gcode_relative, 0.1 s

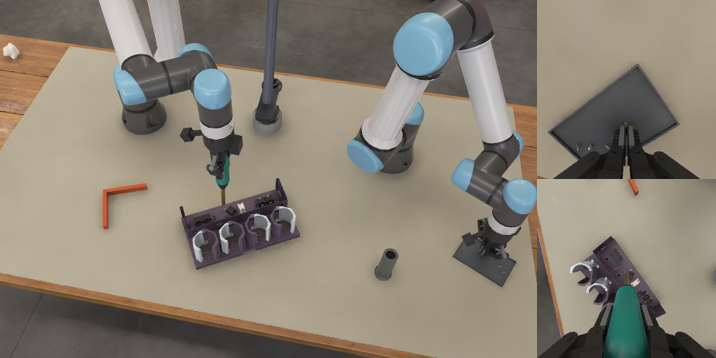R 399 -38 1020, -1 0 -100, -100 8 1, 36. L 370 698 790, -3 7 -100, -90 -43 0, 2. Camera 1122 219 2011, -58 -11 -81, -19 98 0

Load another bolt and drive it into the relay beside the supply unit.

T1 G91 G1 X-7.0 Y0.4 Z2.1 A0.0 B0.0 C0.0 S26.3
T2 G91 G1 X0.0 Y0.1 Z0.0 A0.0 B0.0 C0.0 S0.0
